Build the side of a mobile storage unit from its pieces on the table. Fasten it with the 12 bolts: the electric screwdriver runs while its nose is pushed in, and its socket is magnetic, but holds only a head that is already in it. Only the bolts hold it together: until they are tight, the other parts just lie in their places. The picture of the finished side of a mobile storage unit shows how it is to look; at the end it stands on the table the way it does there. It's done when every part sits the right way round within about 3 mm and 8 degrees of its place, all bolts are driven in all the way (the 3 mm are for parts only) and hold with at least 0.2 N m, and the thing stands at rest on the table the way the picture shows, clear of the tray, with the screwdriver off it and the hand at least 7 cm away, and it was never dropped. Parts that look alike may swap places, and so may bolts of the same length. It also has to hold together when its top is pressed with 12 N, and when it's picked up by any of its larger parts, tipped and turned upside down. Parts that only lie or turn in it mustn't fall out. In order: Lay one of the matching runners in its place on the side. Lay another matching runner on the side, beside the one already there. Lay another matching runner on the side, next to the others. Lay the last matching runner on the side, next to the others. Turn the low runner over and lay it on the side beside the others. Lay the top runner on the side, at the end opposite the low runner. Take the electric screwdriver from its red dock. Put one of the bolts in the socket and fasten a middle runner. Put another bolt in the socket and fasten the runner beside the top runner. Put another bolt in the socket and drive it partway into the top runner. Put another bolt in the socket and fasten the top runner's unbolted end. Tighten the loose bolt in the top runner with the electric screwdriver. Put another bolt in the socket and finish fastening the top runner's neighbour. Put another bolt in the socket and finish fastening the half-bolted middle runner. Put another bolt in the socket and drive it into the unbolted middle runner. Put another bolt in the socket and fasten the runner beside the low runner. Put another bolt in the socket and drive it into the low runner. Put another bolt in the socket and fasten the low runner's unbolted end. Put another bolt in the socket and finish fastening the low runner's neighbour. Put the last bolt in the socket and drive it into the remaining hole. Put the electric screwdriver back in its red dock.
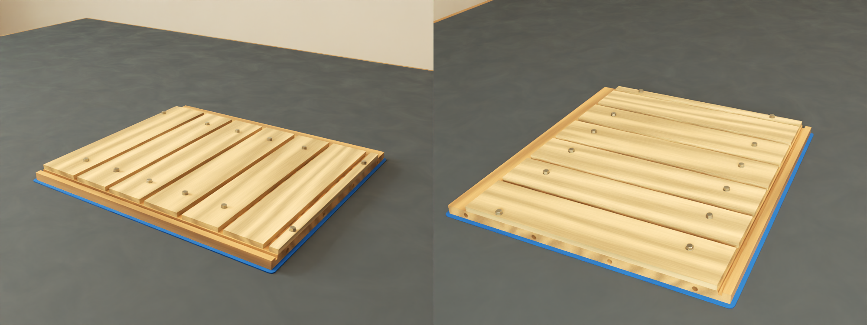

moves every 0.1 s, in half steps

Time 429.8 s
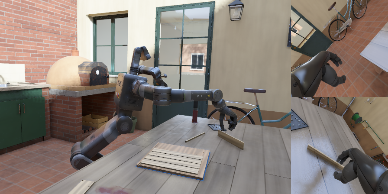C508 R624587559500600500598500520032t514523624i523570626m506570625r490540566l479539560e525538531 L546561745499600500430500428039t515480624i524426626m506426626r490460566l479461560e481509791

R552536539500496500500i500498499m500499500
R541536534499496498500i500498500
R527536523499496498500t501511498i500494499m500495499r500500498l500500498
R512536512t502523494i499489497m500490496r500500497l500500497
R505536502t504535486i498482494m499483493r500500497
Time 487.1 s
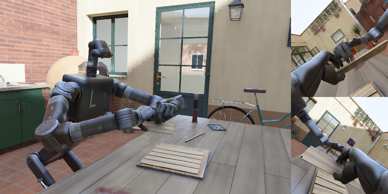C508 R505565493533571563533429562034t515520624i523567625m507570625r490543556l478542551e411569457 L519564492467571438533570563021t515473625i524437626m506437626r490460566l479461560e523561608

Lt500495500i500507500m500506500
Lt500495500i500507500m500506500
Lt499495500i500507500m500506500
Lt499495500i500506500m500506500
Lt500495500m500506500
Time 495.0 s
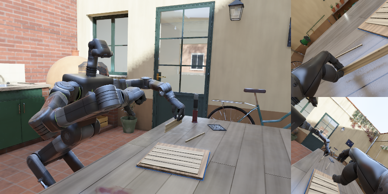C508 R493542471533571563533429562051t515514624i524580625m506579625r490540566l478539559e409556453 L559586603501600498413502549000t515464624i524449626m506448625r490457556l478458551e504534689

L505534520e498500501
L500536509
L497536504
L496532502
L498516501
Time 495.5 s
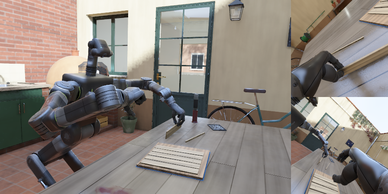C508 R493543471533571563533429562051t515514624i524580625m506579625r490540566l478539559e408556453 L560596606501600500412501547000t515464624i524449626m506448625r490457556l478458551e504535689

Lt502484495
hold
hold
hold
L498500501t502484494
L499502498
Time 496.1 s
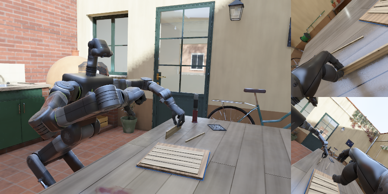C508 R493542471533571563533429562051t515514624i524580625m506579625r490540566l478539559e408556453 L560597606501600500412501547000t515464624i524449626m506448625r490457556l478458551e504535689

L498506496
L498506496
L499506498
L499506498
L499506498m500507496
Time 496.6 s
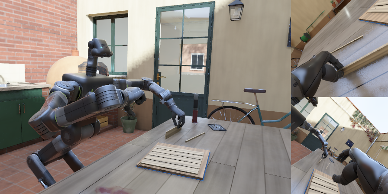C508 R493542471533571563533429562051t515514624i524580625m506579625r490540566l478539559e408556453 L560599605501600500412501547000t514464624i524449626m506448625r490457556l478458551e505535688

L498498501
hold
hold
hold
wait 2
L497498499t502487496m499506497
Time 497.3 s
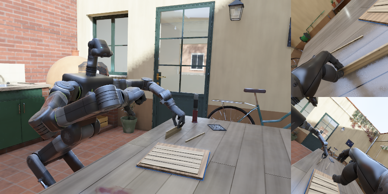C508 R493542471533571563533429562051t515514624i524580625m506579625r490540566l478539559e408556453 L560599605501600500412501547000t514463624i524449626m507448625r490457556l478458551e505535688

Lt501494499i499502500m500503499
Lt500501500i500499500m500499500
Li500499500
Lt500502499i500498500m500498499
Li500498500m500498499
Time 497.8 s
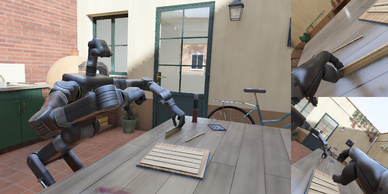C508 R493542471533571563533429562051t515514624i524580625m506579625r490540566l478539559e408556453 L560599605501600500412501547005t514466624i524447626m507445625r490457556l478458551e505535688

Lt500504500i500495500m500495500r500500501
Lt501509501i500487500m500489501r500503503l500502504
Lt501513501i500484500m500486501r500502506l500501503
Lt501509500m500489500r500501504l500502506
Lt500503500r500500502
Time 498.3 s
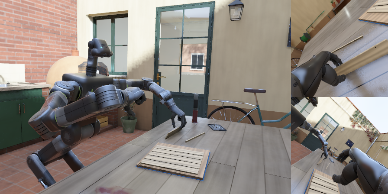C508 R493542471533571563533429562051t515514624i524580625m506579625r490540566l478539559e408556453 L560599605501600500412501547032t515478624i524431626m507430626r490460561l478460556e505535688

Lr500499504l501501504
hold
hold
Lr500500502l500500501
hold
Lr500501501
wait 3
Lt500497500i500505500m500503500
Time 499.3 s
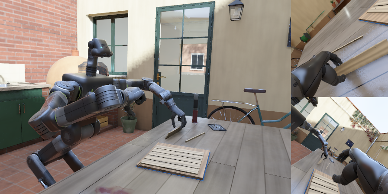C508 R493542471533571563533429562051t515514624i524580625m506579625r490540566l478539559e408556453 L560599605501600500412501547032t515477625i524430626m507429625r490460566l479461560e505535688

L504498498t500494500i500507500m500505500
L508498494m500505500
L514500491t500497499i499504499m500502499
L515502490t500493498i499504498m499503499r500500499l500500499
L516502492t500496499i499502499m500502499
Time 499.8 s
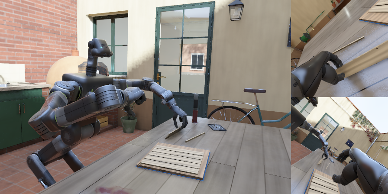C508 R493542471533571563533429562051t515514624i524580625m506579625r490540566l478539559e408556453 L563599604501600500412501547019t515470624i523438625m506435625r490460566l479461560e507535686

L516502492500500500500t500501500i500497500m500499500r499500500
L513506494t500511501i500488501m500491501r500500501l500500501
L508510494t500506501i501495501m500497501
L502510490t500508500i500493500m500494500
L497508484t500510500i500491500m500491500
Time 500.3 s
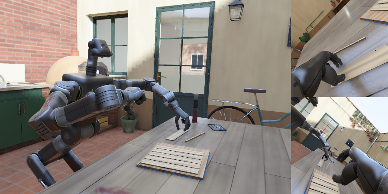C508 R493542471533571563533429562051t515514624i524580625m506579625r490540566l478539559e408556453 L566601602500600500412500547029t515475624i524431626m506431625r490460566l478461560e510536683

L488504470t500513500i500487500m500487500
L478504459t500501500i500499500m500499500
L474502455t500502500i500499500m500499500
L476502460t500506500i500495500m500495500
L482502477t500513500i500487500m500487500
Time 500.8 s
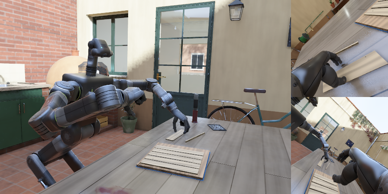C508 R493542471533571563533429562051t515514624i524580625m506579625r490540566l478539559e408556453 L562603593500600500412501547046t515484624i524423626m506422625r490460566l478461560e514536677

Lt500512500i500488500m500489500
Lt500507500
hold
hold
L498498501
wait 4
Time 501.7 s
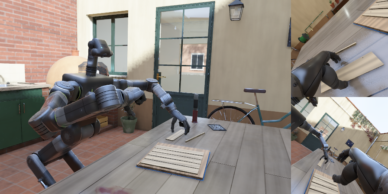C508 R493542471533571563533429562051t515514624i524580625m506579625r490540566l478539559e408556453 L560603591500600500412501547072t515497624i524409626m506410625r490460566l478461560e515537676

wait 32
Lt500498500m500501500
L491498504500506500500t500494500i500504500m500505500
L481500511500512500500
L481504511500512500500t500495500m500505500
L489506505t500498500i500504500e497494504
L498504501t500495500i500502500m500502500l500500499
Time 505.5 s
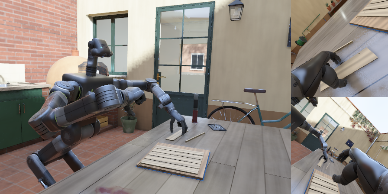C508 R493542471533571563533429562051t515514624i524580625m506579625r490540566l478539559e408556453 L557605592500600500415500553061t515491624i524414626m506416625r490460566l478461560e513536679

Lt500488499i500505500m500506499r500500497l501500497
Lt500501500i500501500m500499500r499500500l501500500
Lt500504500m500498500r500500501l500500501
hold
hold
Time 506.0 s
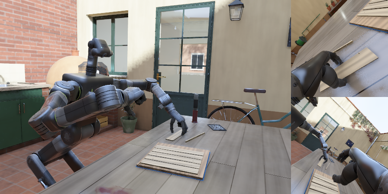C508 R493542471533571563533429562051t515514624i524580625m506579625r490540566l478539559e408556453 L557605592500600500415500553057t515489624i524416626m506416625r490460566l479461559e513536679

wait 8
L498500501
L496504502
L497508504
L499508503
L499508503
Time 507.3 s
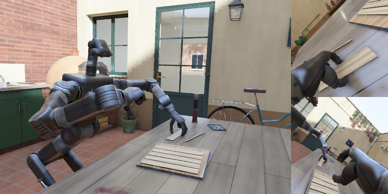C508 R493542471533571563533429562051t515514624i524580625m506579625r490540566l478539559e408556453 L557606593500600500415500553059t515490624i524417626m506416625r490460566l478461560e513537679

L498498501
hold
hold
hold
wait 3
Lt500496500i500503499m500503500
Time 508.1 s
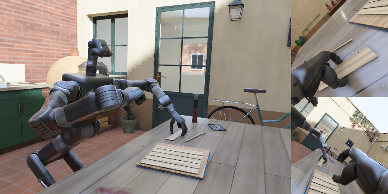C508 R493542471533571563533429562051t515514624i524580625m506579625r490540566l478539559e408556453 L557606593500600500415500553059t515490624i524416626m506416625r490460566l478461560e513537679

Lt500494500i500505500m500505500
Li500505500m500505500
Lt500496500i500505500m500505500
Lt500496500i500505500m500505500
Li500505500m500505500
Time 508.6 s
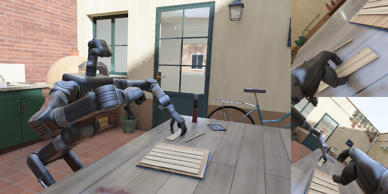C508 R493542471533571563533429562051t515514624i524580625m506579625r490540566l478539559e408556453 L557606593500600500415500553045t515484624i524424626m506423625r490460566l478461560e513537679

Lt500501500i500501500m499500500
L499498503t500494499i500502499m500502499r500500499l501500499
Lt501493499r500500497l501499498
Lt501492499i500504499m500503499l501500497
L498498501m500503500r500500497
Lt500494500m500504500l500500498
Lr500499498
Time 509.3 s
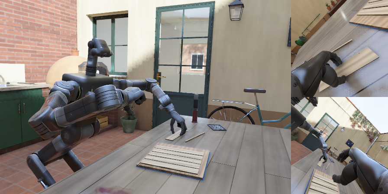C508 R493542471533571563533429562051t515514624i524580625m506579625r490540566l478539559e408556453 L557606593500600500415500553039t515480624i524426624m506425625r490460563l479461557e513537679

Lt500495500i499503501l500499499
Lt500494499i499503500m500504499
Lt500493499i500504500m500505499r500500499l500500499
Lt501492498i500505499m500505499r500500498l500500499
Lt501491498m500506499l500500498
Lt501490498i500505500r499499498l500499498
Lt501489498m500507499
L496502502501500502500t501487497i499505499m500507498r500499498l500499499
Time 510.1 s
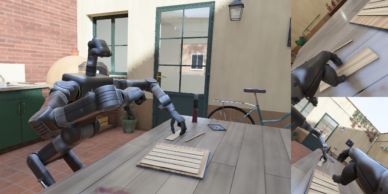C508 R493542471533571563533429562051t515514624i524580625m506579625r490540566l478539559e408556453 L557605593501600500415501553034t515478624i524430625m507427625r490458559l478459553e513536679

Lt501486497i499506499m500508498r500499498
Lt501485497l500500499
Lr500499498l500500499
L498502501
L498484501l500499499
L498464501
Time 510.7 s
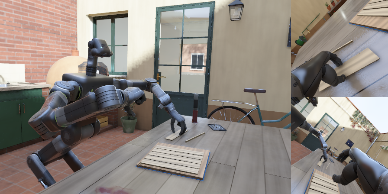C508 R493543471533571563533429562051t515514624i524580625m506579625r490540566l478539559e408556453 L557604593500600500415500553034t515477624i523430625m507427626r490457556l478458551e513536679

L499450503
L501450506m499509497
L508454512500494500500
L517462516500486500500
L533476526500466500500
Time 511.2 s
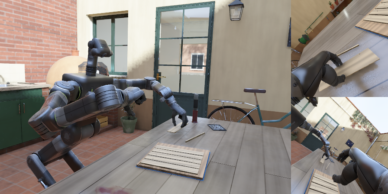C508 R493542471533571563533429562051t515514624i524580625m506579625r490540566l478539559e408556453 L560593595500600500411500546034t514477624i523430625m506427625r490457556l478458551e511533681

L548486539500446500500
L558498550502436499500e514494482
L561504553502434499500
L562504554502434499500
L563504556500432500500
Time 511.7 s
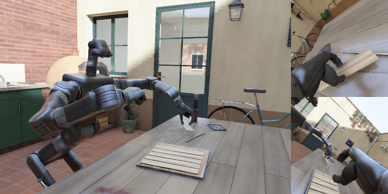C508 R493542471533571563533429562051t515514624i524580625m506579625r490540566l478539559e408556453 L576593608500600500400500490034t514477624i523430625m506427625r490457556l478458551e514533677

L565504555499434498500
L567502556501434497500e525496459
L563502556502434499500
L560498555502432499500
L558500556502434499500
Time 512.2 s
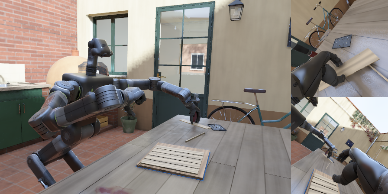C508 R493542471533571563533429562051t515514624i524580625m506579625r490540566l478539559e408556453 L593594623500600500424500435033t514477624i523430625m506427625r490457556l478458551e520533667

L562498554502434499500
L559500553502436499500e530506425
L556500551502440499500
L540498536501458497500
L516496514501482497500
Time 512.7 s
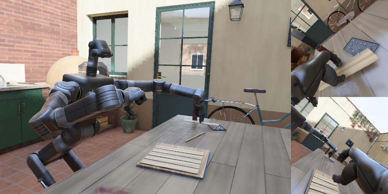C508 R493543471533571563533429562051t515514624i524580625m506579625r490540566l478539559e408556452 L606595634500600500462500407033t514477624i523430625m506427625r490457556l478458551e527535649

hold
hold
L496498502500500500500
L498498501 B500499500
B500494500
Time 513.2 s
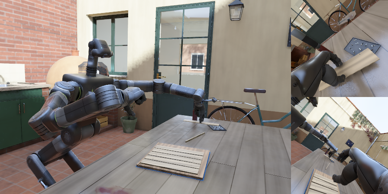C508 R493542471533571563533429562051t515514624i524580625m506579625r490540566l478539559e408556452 L606595635500600501464501407033t514477624i523430625m506427625r490457556l478458551e527536648

B500485500
B500476500
B501468500
B501461500
B501454501
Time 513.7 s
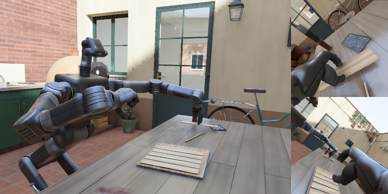C508 R486542458533571563533429562051t515514624i524580625m506579625r490540566l478539559e402556440 L600594622500600501464501407033t514477624i523430625m506427625r490457556l478458551e521535635

B501448501
B501443501
B501439500
B501435500
B501433501
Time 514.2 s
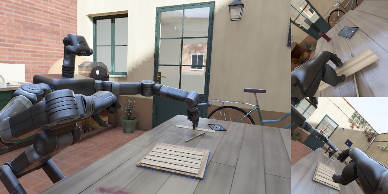C508 R470542426533571563533429563051t515514624i524580625m506579625r490540566l478539559e388556411 L583594591500600501464501407033t514477624i523430625m506427625r490457556l478458551e506535607

B502432501
B502432500
B501434500
B501435501
B501439501
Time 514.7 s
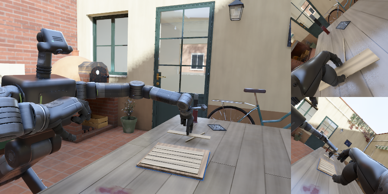C508 R456543396532570563533429562051t515514624i524580625m506579625r490540566l478539559e372556378 L568594561500600501464501407033t514477624i523430625m506427625r490457556l478458551e489536574

B501442500
B501448500
B501454501
B501461501
B501468500
